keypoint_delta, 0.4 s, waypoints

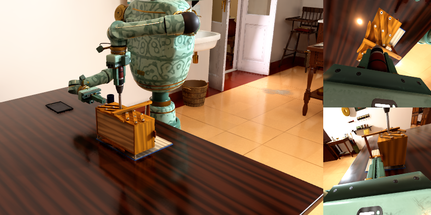R -285 622 1711, 75 12 -65, -65 0 -76, 2. L -175 461 1516, 0 100 0, 51 0 86, 35. Base. Camera 757, 0 36 93, 100 -1 0

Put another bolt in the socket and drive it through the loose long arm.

R500500500496500497502501503 L500506499495500493505500510
